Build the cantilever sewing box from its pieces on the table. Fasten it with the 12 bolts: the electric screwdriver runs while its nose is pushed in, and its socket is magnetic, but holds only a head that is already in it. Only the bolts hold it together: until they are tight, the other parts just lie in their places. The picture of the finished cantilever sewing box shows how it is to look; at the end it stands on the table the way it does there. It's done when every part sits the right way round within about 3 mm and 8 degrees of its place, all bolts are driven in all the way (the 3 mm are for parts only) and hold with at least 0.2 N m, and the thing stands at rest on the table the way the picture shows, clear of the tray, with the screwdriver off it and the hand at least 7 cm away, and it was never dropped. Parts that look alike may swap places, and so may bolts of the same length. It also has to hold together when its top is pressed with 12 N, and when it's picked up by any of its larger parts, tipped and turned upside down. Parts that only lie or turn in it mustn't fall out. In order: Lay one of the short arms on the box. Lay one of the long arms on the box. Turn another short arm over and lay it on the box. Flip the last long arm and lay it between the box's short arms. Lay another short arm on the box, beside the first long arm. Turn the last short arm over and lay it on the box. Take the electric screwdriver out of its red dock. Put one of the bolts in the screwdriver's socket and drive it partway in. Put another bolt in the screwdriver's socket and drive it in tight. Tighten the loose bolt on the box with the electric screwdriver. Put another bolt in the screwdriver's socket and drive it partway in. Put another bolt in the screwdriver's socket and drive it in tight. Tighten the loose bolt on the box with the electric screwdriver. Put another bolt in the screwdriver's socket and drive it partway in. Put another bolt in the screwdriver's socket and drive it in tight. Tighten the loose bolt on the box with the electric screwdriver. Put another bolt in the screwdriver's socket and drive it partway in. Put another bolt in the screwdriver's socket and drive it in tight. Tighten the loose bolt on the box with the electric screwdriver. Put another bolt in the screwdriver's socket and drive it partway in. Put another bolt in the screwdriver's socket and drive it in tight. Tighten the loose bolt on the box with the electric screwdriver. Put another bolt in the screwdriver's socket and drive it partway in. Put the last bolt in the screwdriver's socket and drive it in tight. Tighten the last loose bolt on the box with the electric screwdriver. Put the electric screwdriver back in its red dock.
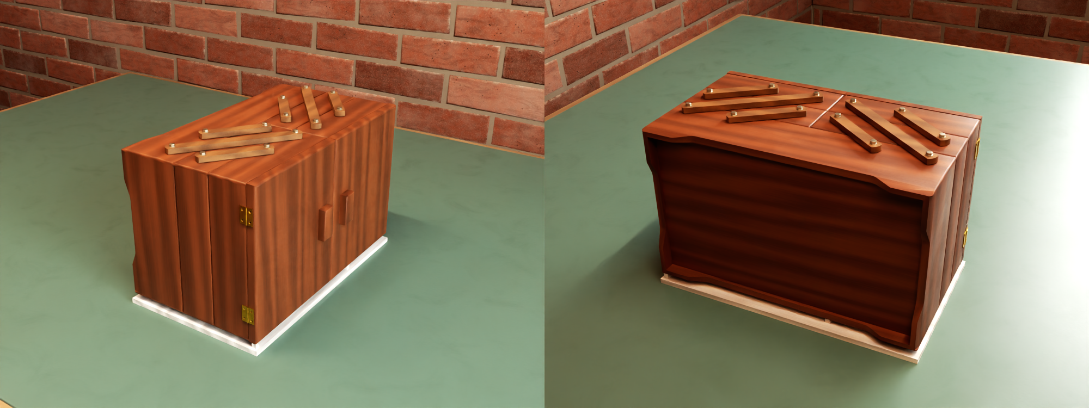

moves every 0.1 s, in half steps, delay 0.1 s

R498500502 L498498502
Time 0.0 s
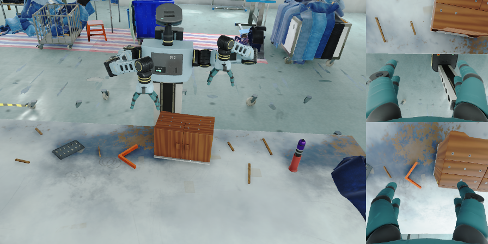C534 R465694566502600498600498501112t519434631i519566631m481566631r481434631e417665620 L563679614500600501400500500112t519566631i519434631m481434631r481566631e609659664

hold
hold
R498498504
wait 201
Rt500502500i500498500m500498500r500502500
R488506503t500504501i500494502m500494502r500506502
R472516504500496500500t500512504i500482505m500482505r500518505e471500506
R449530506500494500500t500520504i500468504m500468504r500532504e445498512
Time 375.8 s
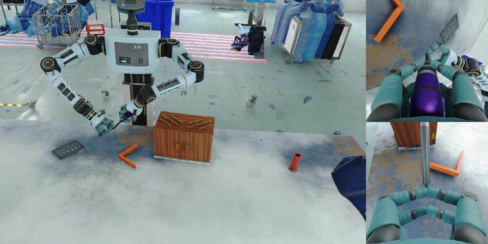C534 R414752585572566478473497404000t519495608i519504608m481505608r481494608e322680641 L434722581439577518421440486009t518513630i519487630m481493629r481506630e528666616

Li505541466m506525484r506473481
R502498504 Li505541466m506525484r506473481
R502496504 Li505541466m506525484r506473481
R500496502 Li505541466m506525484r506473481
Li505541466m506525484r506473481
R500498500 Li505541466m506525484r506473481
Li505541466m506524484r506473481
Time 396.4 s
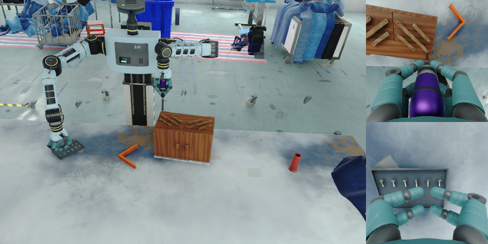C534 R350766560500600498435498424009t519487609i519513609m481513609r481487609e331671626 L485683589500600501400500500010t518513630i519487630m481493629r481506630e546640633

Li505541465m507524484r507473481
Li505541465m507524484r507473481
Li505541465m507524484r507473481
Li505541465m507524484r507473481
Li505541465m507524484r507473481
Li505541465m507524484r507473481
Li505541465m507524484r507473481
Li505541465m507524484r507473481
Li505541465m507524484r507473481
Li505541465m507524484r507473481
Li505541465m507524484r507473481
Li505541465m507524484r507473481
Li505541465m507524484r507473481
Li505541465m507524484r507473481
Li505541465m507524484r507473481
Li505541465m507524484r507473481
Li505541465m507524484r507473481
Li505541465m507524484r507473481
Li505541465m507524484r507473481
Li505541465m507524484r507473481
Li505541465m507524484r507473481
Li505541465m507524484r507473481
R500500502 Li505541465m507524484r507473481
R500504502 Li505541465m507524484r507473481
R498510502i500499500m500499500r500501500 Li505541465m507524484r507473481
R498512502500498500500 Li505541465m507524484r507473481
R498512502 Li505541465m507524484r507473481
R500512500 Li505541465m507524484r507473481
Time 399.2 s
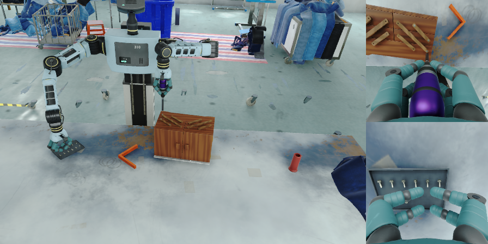C534 R350767560500600498435498424009t519487609i519512609m481512609r481488609e332672625 L485683589500600501400500500010t518513630i519487630m481493629r481506630e546640633

R500512500 Li505541465m507524484r507473481
R500512500 Li505541465m507524484r507473481
R502512502 Li505541465m507524484r507473481
R502510502 Li505541465m507524484r507473481
R500508502 Li505541465m507524484r507473481
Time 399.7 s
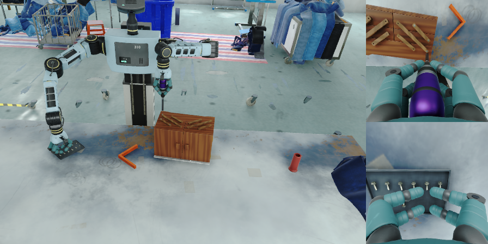C534 R350770559500600498436498424009t519487609i519512609m481512609r481488609e334674625 L485683589500600501400500500010t518513630i519487630m481493629r481506630e546640633

R500506502 Li505541465m507524484r507473481
R500506502 Li505541465m507524484r507473481
R502506502 Lt499474484i505541465m507524484r506473481
R500506504 Li505541465m507524484r506473481
R500498504 Li505541465m507524484r506473481
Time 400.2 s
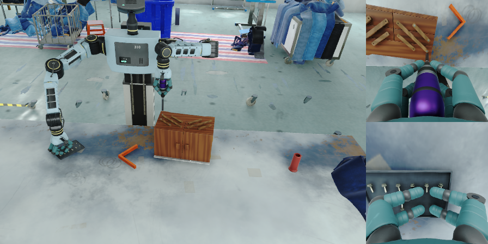C534 R350772559500600498436498424009t519487609i519512609m481512608r481488608e334675624 L485683589500600501400500500009t518513630i519487630m481493629r481506630e546640633

Rm500501501r500499501 Lt498474484i505541465m507524484r506473481
Li505541465m507524484r507473481
R500498502m500501501 Li505541465m507524484r507473481
Rr500499501 Li505541465m507524484r507473481
Rm500501501 Li505541465m507524484r507473481
Li505541465m507524484r507473481
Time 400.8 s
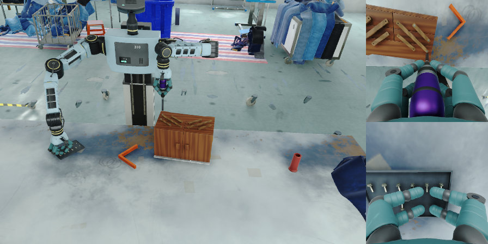C534 R350772559500600498436498424009t519487609i519512609m481512609r481488609e334675625 L485683589500600501400500500009t518513630i519487630m481493629r481506630e546640633

R502502502 Li505541465m507524484r507473481
R502508502 Li505541465m507524484r507473481
R502512502t500505500i500495500m500495500r500505500 Li505541465m507524484r507473481
Li505541465m507524484r507473481
Rt500505500i500495500 Li505541465m507524484r507473481
Rt500505501i500496501m500497502r500503502 Li505541465m507524484r507473481
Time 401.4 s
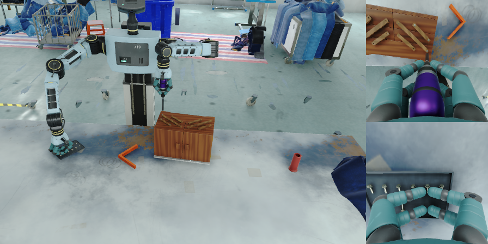C534 R350772559500600498436498424000t519492608i519508608m481507607r481493607e335675624 L486683589499600501400499500009t518513630i519487630m481493629r481506630e546640633

Rt500500501i500500501m500501502r500499502 Li505541465m507524484r507473481
R498508504t500501499i500498499m500498500r500502500 Li505541465m507524484r507473481
R498508504t500501498i500497497m500497498r500503498 Li505541465m507524484r507473481
R498506504i500497498m500497499r500503499 Li505541465m507524484r507473481
Li505541465m507524484r507473481
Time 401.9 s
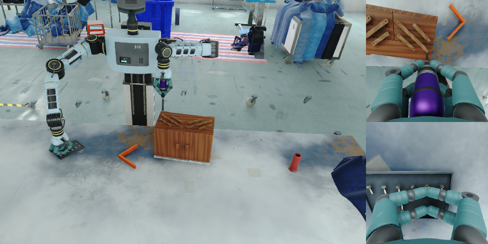C534 R350772559500600498436498423000t519494607i519505607m481506607r481494607e335675624 L485683589499600501400499500009t518513630i519487630m481493629r481506630e546640633

R500502504t500501500 Li505541465m507524484r507473481
Li505541465m507524484r507473481
R500502504 Li505541465m507524484r507473481
R500500504 Li505541465m507524484r507473481
Li505541465m507524484r507473481
Rr500503499 Li505541465m507524484r507473481
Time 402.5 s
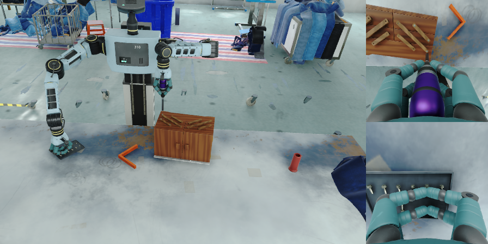C534 R350772559500600498436498423000t519495608i519505607m481506607r481494607e334675624 L485683589500600501400500500009t518513630i519487630m481493629r481506630e546640633

R498498504t500502499i500497499m500496499 Li505541465m507524484r507473481
Ri500497498m500496498r500504498 Li505541465m507524484r507473481
R498498504i500496497m500495497r500505497 Li505541465m507524484r507473481
R498496504t500503498 Li505541465m507524484r507473481
Li505541465m507524484r507473481
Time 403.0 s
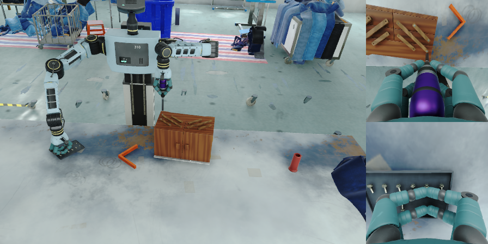C534 R350772559500600498436498424000t519495608i519505608m481506608r481494608e334675625 L485683589500600501400500500009t518513630i519487630m481493629r481506630e546640633

R500494502 Li505541465m507524484r507473481
R502492502 Li505541465m507524484r507473481
R502488502 Li505541465m507524484r507473481
R502486502 Li505541465m507524484r507473481
R500482502 Li505541465m507524484r507473481
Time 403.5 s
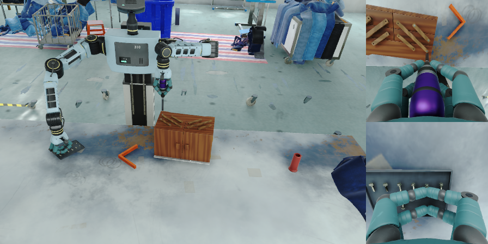C534 R350771560500600498436498423000t519495608i519505608m481506608r481494608e333674625 L485683589500600501400500500009t518513630i519487630m481493629r481506630e546640633

R500478502 Li505541465m507524484r507473481
R500480504 Li505541465m507524484r507473481
R500486504 Li505541465m507524484r507473481
Li505541465m507524484r507473481
Li505541465m507524484r507473481
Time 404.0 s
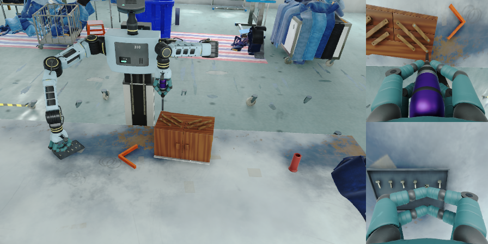C534 R350767560500600498436498424000t519495608i519505608m481506608r481494608e332672626 L485683589500600501400500500009t518513630i519487630m481493629r481506630e546640633

Li505541465m507524484r507473481
Li505541465m507524484r507473481
Li505541465m507524484r507473481
Li505541465m507524484r507473481
Li505541465m507524484r507473481
Li505541465m507524484r507473481
Li505541465m507524484r507473481
Li505541465m507524484r507473481
Li505541465m507524484r507473481
Li505541465m507524484r507473481
R504488504498498498500 L492496501500500502500i505541465m507524484r507473481
R509472507498496496500 L476496498501500508500i505541465m507524484r507473481
R523460512497494490500 L458494495503502514500i505541465m507524484r507473481
R544462522495490482500 L444494494505502518500i505541465m507524484r507473481
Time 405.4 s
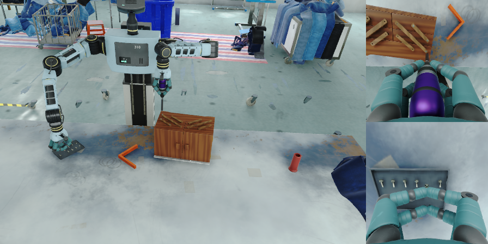C534 R351765560501600497437498423000t519495608i519505608m481506608r481494608e330670627 L483683588497600502400497500009t518513630i519487630m481493629r481506630e545640632

R562468529492486475500i500496498 L433494491506502523500i505541465m507524484r507473481
R576474534490484473500 L425496486506502525500i505541465m507524484r507473481
R580478534490484471500 L417502483508502529500i505541465m507524484r507473481
R582480533490484471500 L415510483507502533500i505541465m507524484r507473481
R582480531488484471500 L417524483507502535500i505541465m507524484r507473481
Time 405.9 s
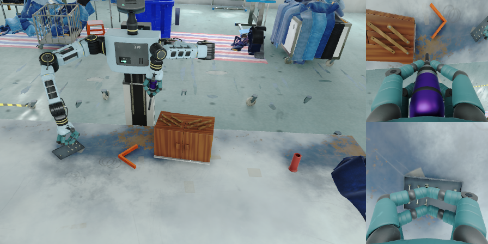C534 R365759566519598492445503417000t519495608i519505608m481506608r481494608e324669633 L468683585481598507402481501009t518513630i519487630m481493629r481506630e539641625

R582482533488484471500 L423538486507502535500i505541465m507524484r507473481
R581482537488484471500 L433552487507504535500i505541465m507524484r507473481e485538481
R581482539486486471500e489504517 L441564489505504535500i505541465m507524484r507473481
R581482539486486471500 L450572492505502533500i505541465m507524484r507473481
R581480537484486471500 L456578493505502533500i505541465m507524484r507473481
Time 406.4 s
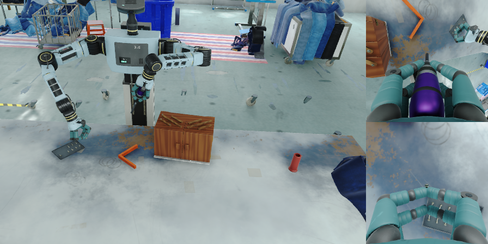C534 R382755572539591486456505411000t519495608i519505608m481506608r481494608e321670637 L452693582458590514409458502009t518513630i519487630m481493629r481506630e536649620

R580482534484486471500 L462582495506502531500i505541465m507524484r507473481
R578482532484486471500 L464580495504502526500i505541465m507524484r507473481
R578482532484486473500 L464574499502500522500i505541465m507524484r507473481
R580482534482486472500i500496497 L465566505503500516500i505541465m507524484r507473481
R579486536482488472500 L467558509501500512500i505541465m507524484r507473481
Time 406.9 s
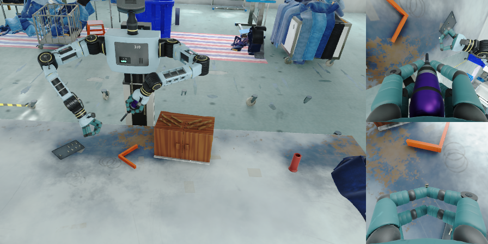C534 R399751579557580482466503406000t519495608i519505608m481506608r481494608e320673640 L443709581442580518419441501009t518513630i519487630m481493629r481506630e534660619

R578488534482488472500 L469548510i505541465m507524484r507473481
R566500531484490477500 L471540510500500504500i505541465m507524484r507473481
R544516522487492483500 L475534510i505541465m507524484r507473481
R523524512493496489500m500495497 L481524509i505541465m507524484r507473481
R509518507 Li505541465m507524484r507473481
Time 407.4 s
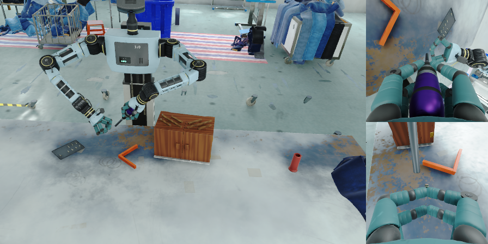C534 R413751584571567478473497404000t519495608i519504608m481506608r481494608e321679640 L436719582439577519422438500009t518513630i519487630m481493629r481506630e530665617

Li505541465m507524484r507473481
Li505541465m507524484r507473481
Li505541465m507524484r507473481
Li505541465m507524484r507473481
L500498502i505541465m507524484r507473481
Li505541465m507524484r507473481
Li505541465m507524484r507473481
Li505541465m507524484r507473481
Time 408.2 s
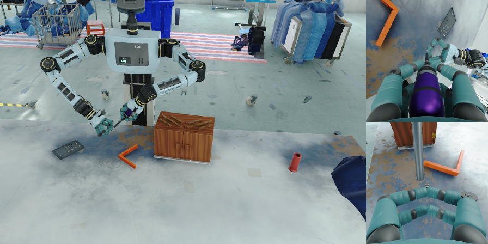C534 R414752585572566478473497404000t519495608i519504608m481506608r481494608e322680641 L435720583439577519422438500009t518513630i519487630m481493629r481506630e530666617

Li505541465m507524484r507473481
Li505541465m507524484r507473481
Li505541465m507524484r507473481
Li505541465m507524484r507473481
Li505541465m507524484r507473481
Li505541465m507524484r507473481
Li505541465m507524484r507473481
Li505541465m507524484r507473481
Li505541465m507524484r507473481
Li505541465m507524484r507473481
Li505541465m507524484r507473481
L502498498504494500500i505541465m507524484r507473481
L501502492510486499500i505541465m507524484r507473482
L497504488512484497500i505541465m507524484r507473482
L495506492510486497500i505541465m507524484r507473481
L494504496i505541465m507524484r507473481
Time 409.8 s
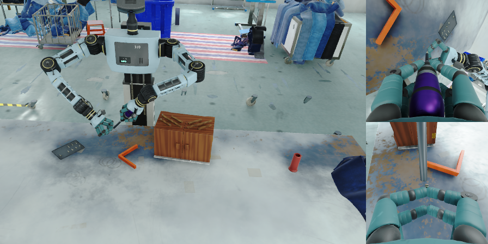C534 R414752585572566478473497404000t519495608i519504608m481506608r481494608e322680641 L434721581438576519421439491009t518513630i519487630m481493629r481506630e529666616

L498502500502496500500i505541465m507524484r507473481
Li505541465m507524484r507473482
Li505541465m507524484r507473482
Li505541465m507524484r507473481
R500498502t500502499 Li505541465m507524484r507473481
Li505541465m507524484r507473481
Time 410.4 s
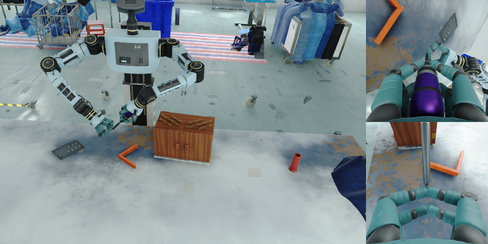C534 R414752585572566478473497404000t519495608i519504608m481506608r481494608e322680641 L434722581438576518422439489009t518513630i519487630m481493629r481506630e529666616

Li505541465m507524484r507473481
Li505541465m507524484r507473482
Li505541465m507524484r507473482
Li505541465m507524484r507473481
Rt500503498i500495496m500494496r500506496 Li505541465m507524484r507473481
R502498502t500505496i500491493m500491493r500509493 Li505541465m507524484r507473481
R504496500t500506495i500490491m500489492r500511492 Li505541465m507524484r507473481
Li505541465m507524484r507473481
Ri500490491 Li505541465m507524484r507473482
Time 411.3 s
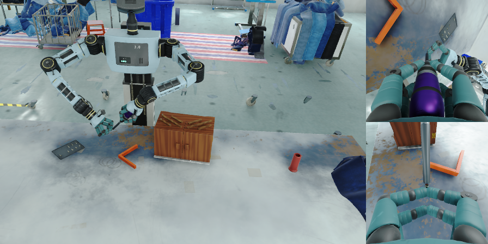C534 R414752584572566478473497404000t519495608i519504608m481505608r481495608e322679640 L434722580438576518422439489009t518513630i519487630m481493629r481506630e529666616

Li505541465m507524484r507473482
R502498504 Li505541465m507524484r507473481
Li505541465m507524484r507473481
R502496504 Li505541465m507524484r507473481
R500496502 Li505541465m507524484r507473481
Li505541465m507524484r507474481
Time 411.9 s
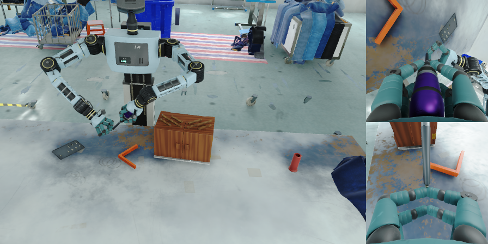C534 R414752585572566478473497404000t519495608i519504608m481505608r481495608e322679640 L434722580438576518422439489009t518513630i519487630m481493629r481506630e529666616

R500496500 Li505541465m507524484r507474482
Li505541465m507524484r507473482
R502498500 Li505541465m507524484r507473481
Li505541465m507524484r507473481
R504498502 Li505541465m507524484r507473481
R504498504 Li505541465m507524484r507474482
Li505541465m507524484r507474482
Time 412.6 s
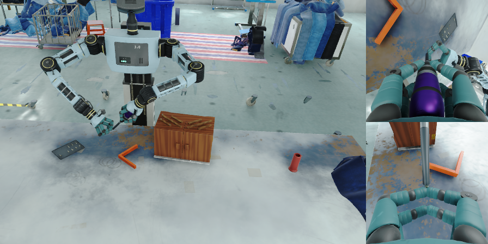C534 R414751584572566478473497404000t519495608i519504608m481505608r481495608e322679640 L434722580438576518422439489009t518513630i519487630m481493629r481506630e529666616

R502496504 Li505541465m507524484r507473481
Li505541465m507524484r507473481
R502496502 Li505541465m507524484r507473481
Li505541465m507524484r507474482
Li505541465m507524484r507474482
Li505541465m507524484r507473481
Li505541465m507524484r507473481
Li505541465m507524484r507473481
Li505541465m507524484r507474482
Li505541465m507524484r507474482
Li505541465m507524485r507473482
R500500502 Li505541465m507524484r507473481
R498500502 Li505541465m507524484r507473481
R496502504 Li505541465m507524484r507474481
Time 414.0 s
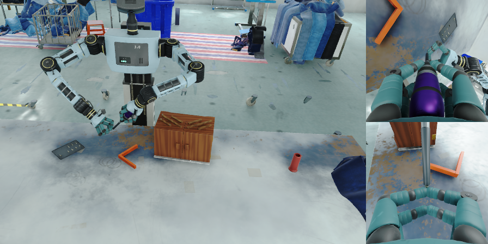C534 R414751584572566478473497404000t519495608i519504608m481505608r481495608e322679640 L434721580438576519422439489009t518513630i519487630m481493629r481506630e529666616

R496504504t500506496 Li505541465m507524485r507474482
Li505541465m507524484r507474482
Li505541465m507524484r507473482
Li505541465m507524484r507473481
Li505541465m507524484r507473481
Li505541465m507524484r507474482
Li505541465m507524484r507474482
Li505541465m507524485r507473482
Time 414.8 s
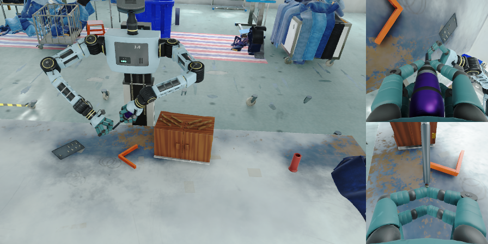C534 R413752585572566478473497404000t519495608i519504608m481505608r481495608e322679641 L434722580438576518422439489009t518513630i519487630m481493629r481506630e529666616

Li505541465m507524485r507473482
R504498500 Li505541465m507524484r507473481
R504498498 Li505541465m507524484r507474482
R506498498 Li505541465m507524484r507474482
Ri500489491 Li505541465m507524484r507474482
R504498504 Li505541465m507524484r507474482
R502496504 Li505541465m507524484r507474482
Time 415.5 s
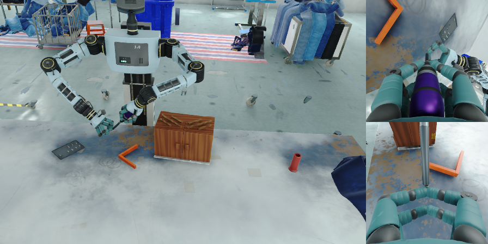C534 R414752584572566478473497404000t519495608i519504608m481505608r481495608e322680640 L434722580438576518422439489009t518513630i519487630m481493629r481506630e529666616

Li505541465m507524484r507474482
Li505541465m507524484r507474482
R500496502 Li505541465m507524484r507474482
R500496500 Li505541465m507524484r507474482
R502498500 Li505541465m507524484r507474482
Li505541465m507524484r507473482
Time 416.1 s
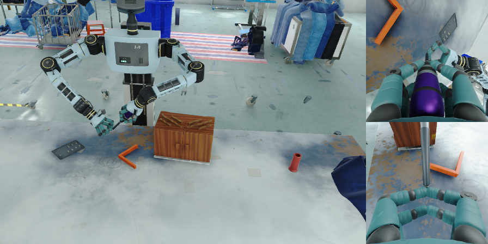C534 R414751584572566478473497404000t519495608i519504608m481505608r481495608e322679640 L434722580438576518422439489009t518513630i519487630m481493629r481506630e529666616

Li505541465m507524484r507473482
R504500502 Li505541465m507524484r507474482
Li505541465m507524484r507474482
Li505541465m507524484r507474482
R502496502 Li505541465m507524484r507474482
Re502496494 Li505541465m507524484r507474482
Li505541465m507524484r507474482
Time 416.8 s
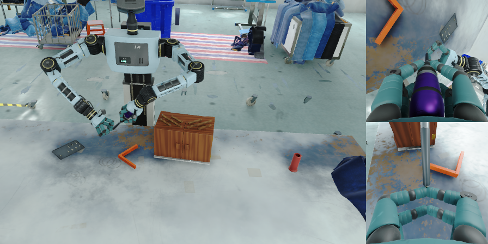C534 R415751584572566478473497404000t519495608i519504608m481505608r481495608e322679640 L434722580438576518422439489009t518513630i519487630m481493629r481506630e529666616

Li505541465m507524484r507474482
Li505541465m507524484r507474482
Li505541465m507524484r507474482
Li505541465m507524484r507474482
Li505541465m507524484r507474482
Li505541465m507524484r507474482
Li505541465m507524484r507474482
Rt500505496i500491491m500490493r500509493 Li505541465m507524484r507474482
Rt500504497i500493493m500493495r500507495 Li505541465m507524484r507474482
Rt500503498i500494495m500494496r500506496 Li505541465m507524484r507474482
R500500504t500502499i500496496m500495497r500505497 Li505541465m507524484r507474482
R498502504m500496497r500504497 Li505541465m507524484r507474482
R496504504t500501500i500497497m500497498r500503498 Li505541465m507524484r507474482
R496506504 Li505541465m507524484r507474482
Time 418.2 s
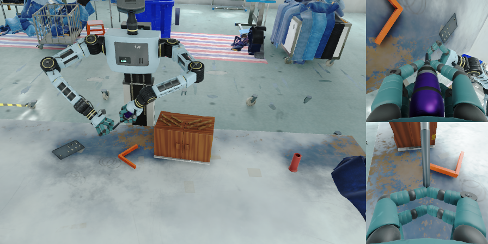C534 R414751584572566478473497404000t519495608i519504608m481506609r481494609e322679640 L434722581438576518422439489009t518513630i519487630m481493629r481506630e528666616

R496506504i500497497m500497498r500503498 Li505541465m507524484r507474482
R498504504t500501500 Li505541465m507524484r507474482
R498502504 Li505541465m507524484r507474482
Rt500502498i500498499 Li505541465m507524484r507474482
Li505541465m507524484r507474482
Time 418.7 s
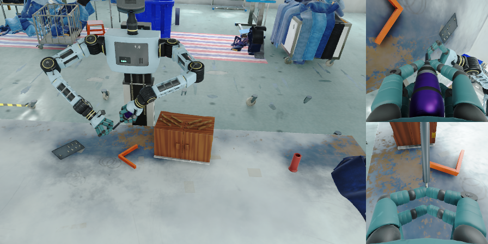C534 R413753585572566478473497404000t519495609i519504608m481506609r481494609e322679641 L434722580438576518422439489009t518513630i519487630m481493629r481506630e529666616

Li505541465m507524484r507474482
Rt500501499r500503499 Li505541465m507524484r507474482
Li505541465m507524484r507474482
Li505541465m507524484r507474482
Li505541465m507524484r507474482
Li505541465m507524484r507474482
Li505541465m507524484r507474482
Li505541465m507524484r507474482
Li505541465m507524484r507474482
Li505541465m507524484r507474482
Li505541465m507524484r507474482
Li505541465m507524484r507474482
Li505541465m507524484r507474482
Li505541465m507524484r507474482
Li505541465m507524484r507474482
Li505541465m507524484r507474482
R502500502t500501500i500499499m500498499r500502499 L502496502i505541465m507524484r507474482
R500504502t500501500i500499500m500499500r500501500 L510486501i505541465m507524484r507474482
R496506502t500499500i500501500m500501500r500499500 L520474498i505541465m507524484r507474482
